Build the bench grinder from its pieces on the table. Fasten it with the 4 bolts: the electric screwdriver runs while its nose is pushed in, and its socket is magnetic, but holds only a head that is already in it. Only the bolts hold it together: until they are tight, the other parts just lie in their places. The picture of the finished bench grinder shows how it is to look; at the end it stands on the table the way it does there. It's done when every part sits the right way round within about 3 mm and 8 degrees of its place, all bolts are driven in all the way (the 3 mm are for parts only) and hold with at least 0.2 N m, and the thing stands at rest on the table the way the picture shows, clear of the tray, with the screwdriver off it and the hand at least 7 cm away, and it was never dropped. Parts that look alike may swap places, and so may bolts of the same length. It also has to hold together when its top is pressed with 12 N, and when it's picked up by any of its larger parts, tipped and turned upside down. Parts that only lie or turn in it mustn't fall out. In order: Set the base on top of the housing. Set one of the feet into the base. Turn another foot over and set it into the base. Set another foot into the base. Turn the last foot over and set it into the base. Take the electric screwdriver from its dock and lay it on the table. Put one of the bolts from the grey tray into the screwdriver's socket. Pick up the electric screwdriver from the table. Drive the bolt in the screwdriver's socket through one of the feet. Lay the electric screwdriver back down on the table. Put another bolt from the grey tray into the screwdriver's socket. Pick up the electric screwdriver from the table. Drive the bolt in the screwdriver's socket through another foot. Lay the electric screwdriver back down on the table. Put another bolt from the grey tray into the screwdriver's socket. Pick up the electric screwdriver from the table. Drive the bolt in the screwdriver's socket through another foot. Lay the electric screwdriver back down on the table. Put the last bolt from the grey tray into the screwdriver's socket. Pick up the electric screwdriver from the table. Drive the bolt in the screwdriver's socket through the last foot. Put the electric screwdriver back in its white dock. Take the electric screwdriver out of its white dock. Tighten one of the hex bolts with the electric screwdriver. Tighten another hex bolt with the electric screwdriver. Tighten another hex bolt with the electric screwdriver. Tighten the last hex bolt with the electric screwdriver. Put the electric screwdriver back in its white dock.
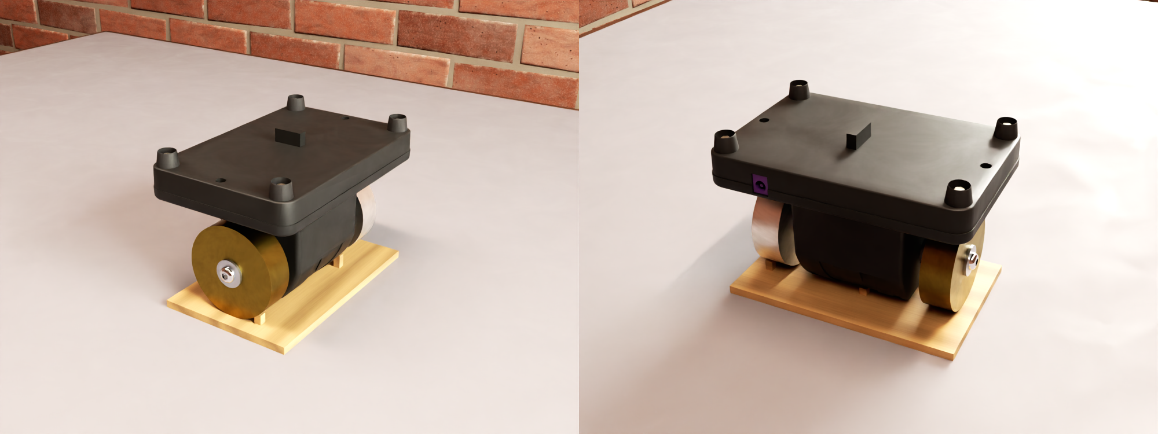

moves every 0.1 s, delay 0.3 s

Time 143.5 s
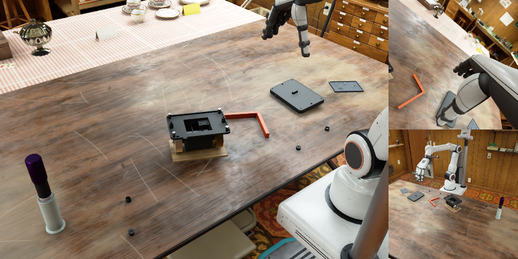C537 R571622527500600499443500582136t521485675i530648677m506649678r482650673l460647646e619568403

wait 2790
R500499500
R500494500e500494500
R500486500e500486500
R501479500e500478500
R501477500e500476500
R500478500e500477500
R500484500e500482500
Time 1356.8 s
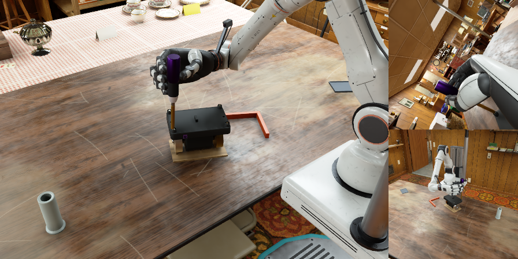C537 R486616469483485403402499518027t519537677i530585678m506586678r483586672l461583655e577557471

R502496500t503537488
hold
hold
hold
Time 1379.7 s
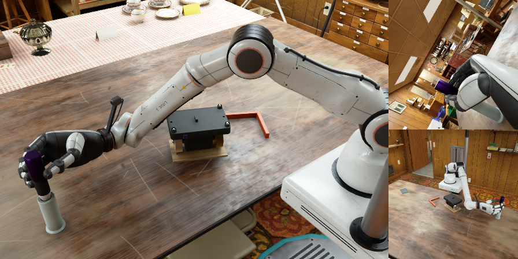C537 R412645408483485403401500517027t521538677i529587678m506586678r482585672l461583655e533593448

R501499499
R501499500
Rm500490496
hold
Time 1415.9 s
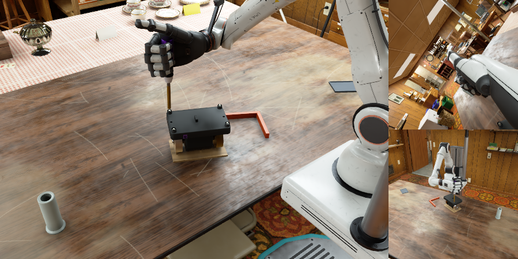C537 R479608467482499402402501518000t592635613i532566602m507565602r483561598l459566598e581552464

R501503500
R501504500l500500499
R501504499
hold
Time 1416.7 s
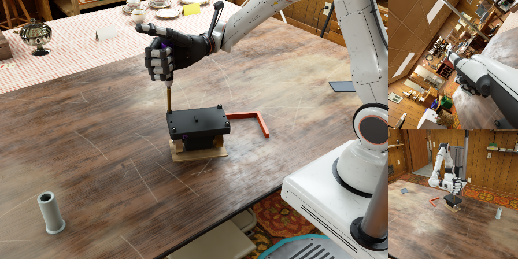C537 R479611467482500402402501518000t593635613i532566602m507565602r483561599l459566598e580553465

hold
hold
R502502500
hold
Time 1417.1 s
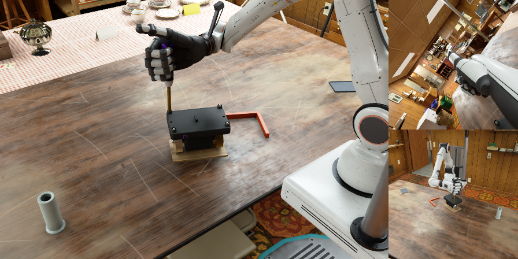C537 R479612467482500402402501518000t593635613i532566602m507565602r483561599l459566598e580553465

R501503500
hold
hold
R502502500
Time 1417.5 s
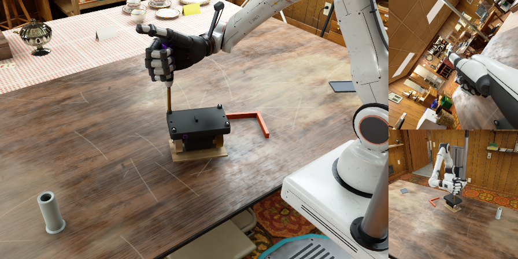C537 R479612467482500402402501518000t593635613i532566602m507565602r483561599l459566598e580553465

R502503500
hold
hold
hold
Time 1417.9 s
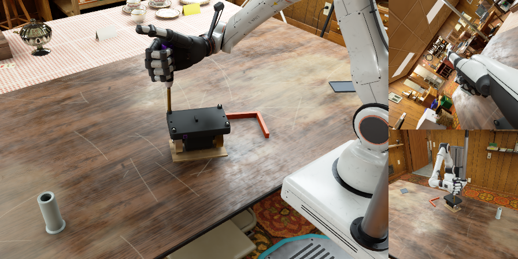C537 R479612467482500402402501518000t593635613i532566602m507565602r483561599l459566598e580553466

hold
R501503500
hold
hold
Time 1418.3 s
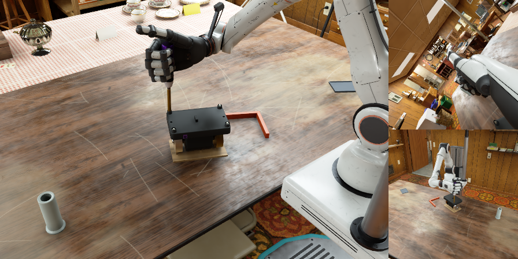C537 R479612467482500402402501518000t593635613i532566602m507565602r483561599l459566598e580553466

hold
R502503501
hold
hold
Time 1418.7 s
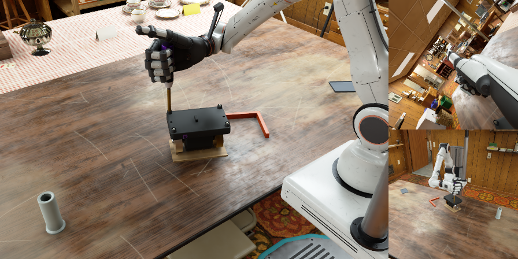C537 R479612467482500402402501518000t593635613i532566602m507565602r483560599l459566598e580553466

hold
R501503500
hold
Ri500500496r500500497l500500499
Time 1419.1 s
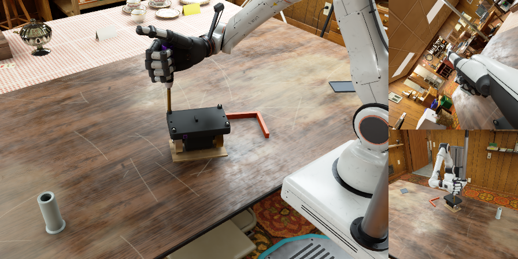C537 R479613467483500402402501517000t593635613i532566602m507565602r483560599l459566598e579553466

Rm500501496r500500497
hold
R502503501499501500500m500501496r500500497l500500499
Ri500500496
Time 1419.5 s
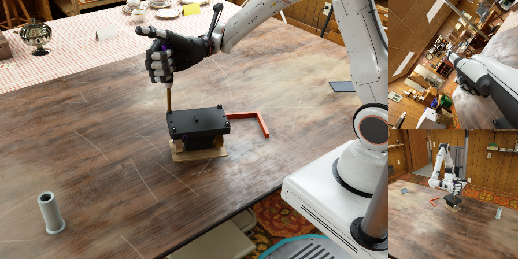C537 R479613467483500401401502517000t593635613i532564601m507564601r483559597l459565598e579554466

hold
Rr500500497
R501503500m500501496
hold
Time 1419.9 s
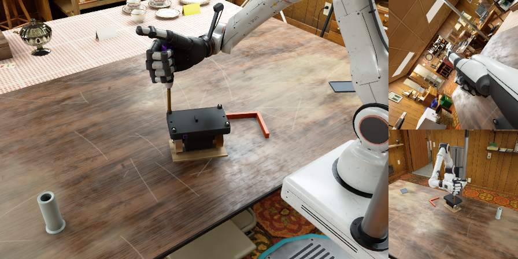C537 R479613467483500402402501517000t593635613i532564600m507564600r483559597l459565597e579554466

Rr500500497
hold
hold
Rr500500496
hold
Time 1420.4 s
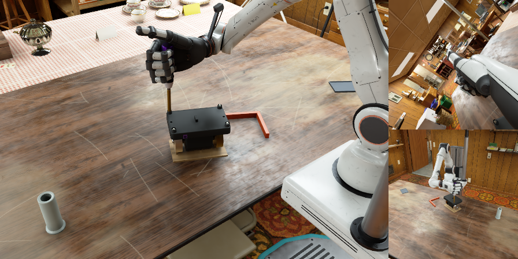C537 R479613467482500402402501518000t593635613i532564600m507564600r483559597l459565597e579553466

hold
Rm500501496
hold
hold
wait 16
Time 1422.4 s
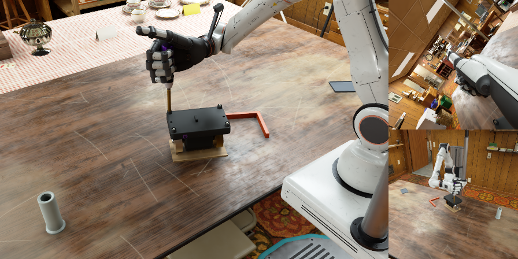C537 R479613467482500402402501518000t593635613i532564600m507563600r483558596l459565597e579553466

hold
hold
hold
hold
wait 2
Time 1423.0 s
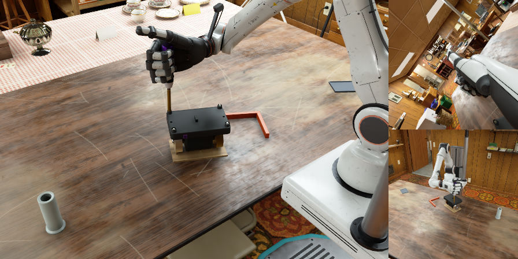C537 R479613467482500402402501518000t593635613i532564600m507563600r483558596l459565597e579553466

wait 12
R502502501
R502501501
R501499501
R501496501
R503493501
R506489501l500500499
R512485502i500501496m500501496
R520485503
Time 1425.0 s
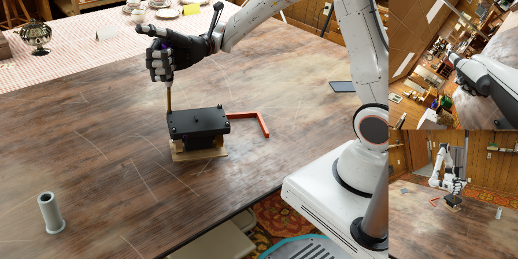C537 R479612467483499402402502517000t593635613i532564600m507563600r483558596l459565597e580553465

R529488505502499500500l500500499
R537492506
R542494508501498500500
R545495508501498500500
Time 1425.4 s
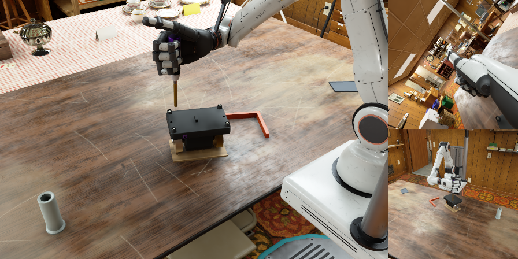C537 R486606469482499402402502518000t593635613i531564600m507563600r483558596l459565597e584551463

R545497508
R540499507501499500500l500500499
R532502506500499499500
R523504504
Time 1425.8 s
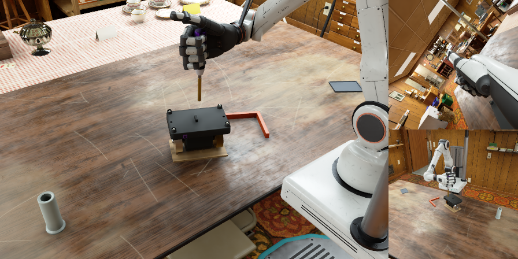C537 R504604472482500402402502518000t593635613i531564600m507563600r483558595l459565596e592547461

R515505502500498500500
R508505501m500501496
R503503500
hold
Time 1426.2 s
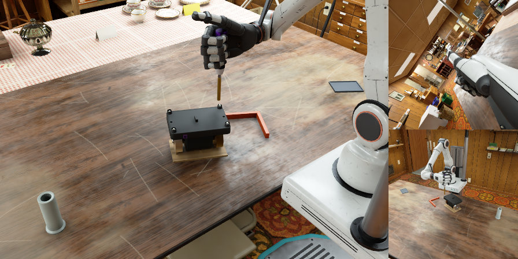C537 R517606474481499402402503519000t593635613i531564600m507563600r483558595l459565596e598545460

hold
hold
hold
hold
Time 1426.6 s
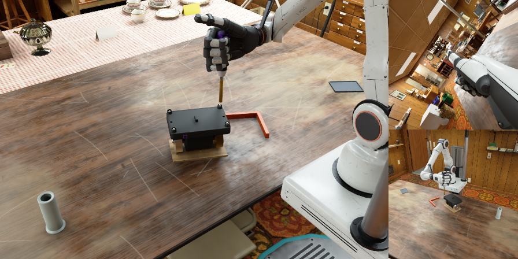C537 R517607474482499402402503518000t593635613i531564600m507563600r483558595l459565596e598546461

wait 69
R501500499
R500501499
R499502499
R500503499
R501503499
R501503499
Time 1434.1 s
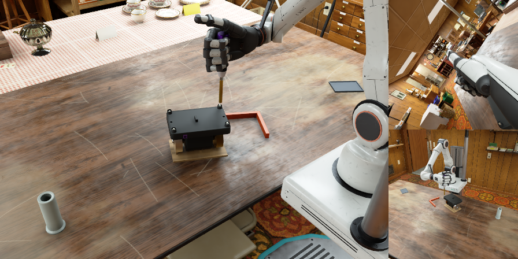C537 R517608474483499402402503517000t593635613i531564600m507563600r483558595l459565596e597546461

R501503500
R501503500
R501503499
R501503499
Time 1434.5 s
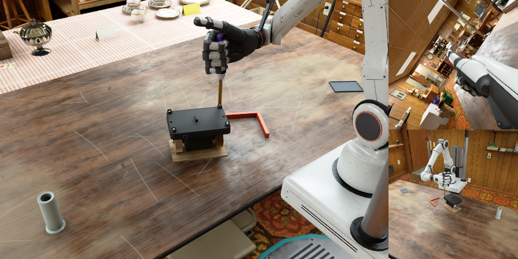C537 R517610474483499402402503517000t593635613i531564600m507563600r483558595l459565596e597547462

hold
hold
R501501500
hold
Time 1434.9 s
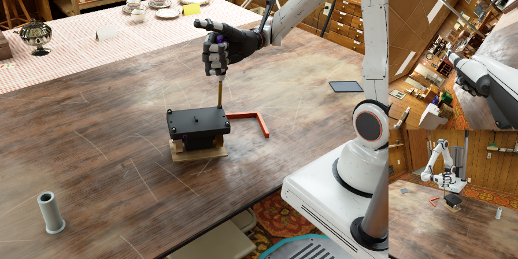C537 R517611474482500402402503518000t593635613i531564600m507563600r483558595l459565596e596547462

R501502500
hold
hold
R501502500
hold
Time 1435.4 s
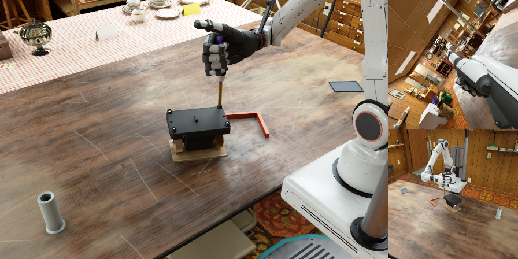C537 R517611474482500402402503518000t593635613i531564600m507563600r483558595l459565596e596547463

hold
hold
R501502501
hold
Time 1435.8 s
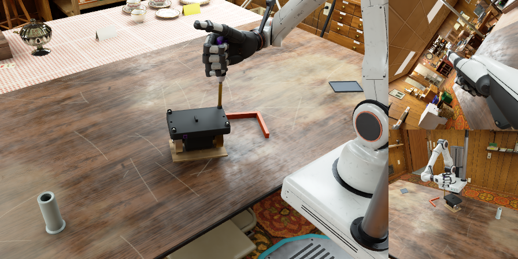C537 R517611474482500402402503518000t593635613i531564600m507563600r483558595l459565596e596547463

hold
R501502500
hold
hold
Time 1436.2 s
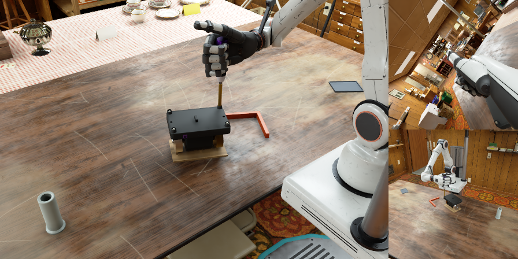C537 R517612474482500402402503518000t593635613i531564600m507563600r483558595l459565596e596547463

hold
R501502500
hold
hold
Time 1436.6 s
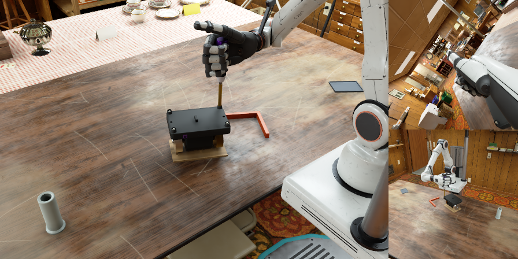C537 R517612474482500402402503518000t593635613i531564600m507563600r483558595l459565596e596547463

hold
R501502501
hold
hold
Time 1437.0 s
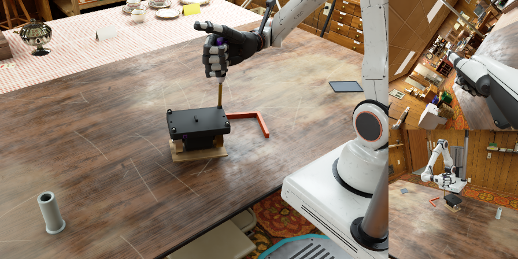C537 R517612474482500402402503518000t593635613i531564600m507563600r483558595l459565596e596547463

R501502500
hold
hold
hold
